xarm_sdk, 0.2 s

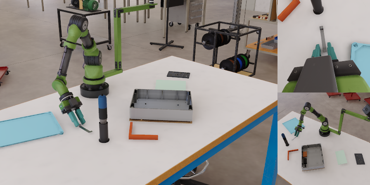R 279 -311 21, 70 -1 -71, -1 -100 0, 26. Camera 1523 -1155 803, -65 65 -39, 71 71 0
arm.set_servo_cartesian([278.9, -310.7, 21.4, 179.9, -44.7, -0.6])
arm.set_gripper_position(231)

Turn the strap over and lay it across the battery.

arm.set_servo_cartesian([278.3, -311.1, 17.9, 179.9, -44.7, -0.6])
